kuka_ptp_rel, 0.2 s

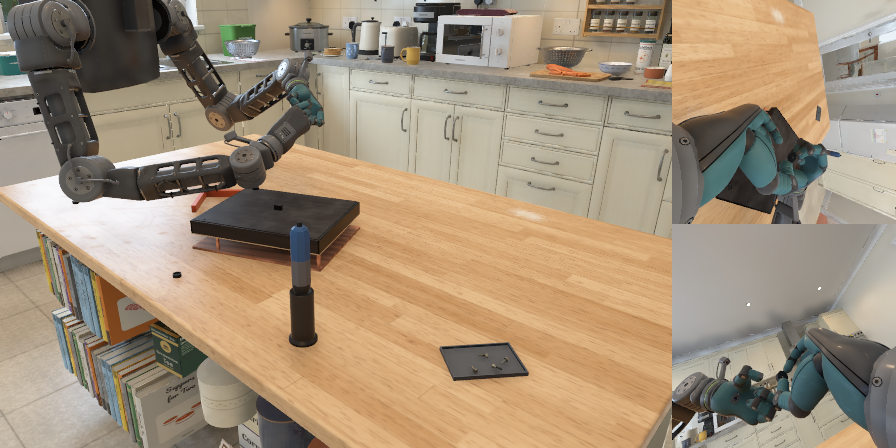R joints 10 9 -17 91 129 -45 -53, 525 4 255, 1 100 0, 71 0 71, 4, tips 18 33 106, 18 60 108, 7 45 64, -10 42 57. L joints 15 23 -19 114 63 -61 96, 518 23 257, 0 -100 0, -71 0 70, 19, tips 17 -23 106, 17 -70 108, 7 -44 74, -10 -40 66. Torso joints 352. Base. Camera 950 -1284 521, -24 89 -38, 97 25 -1

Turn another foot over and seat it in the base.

R: GRIP(0.0)
L: PTP_REL {A1 0.18, A2 -0.24, A3 -0.25, A4 -0.15, A5 -0.29, A6 0.05, A7 0.14}
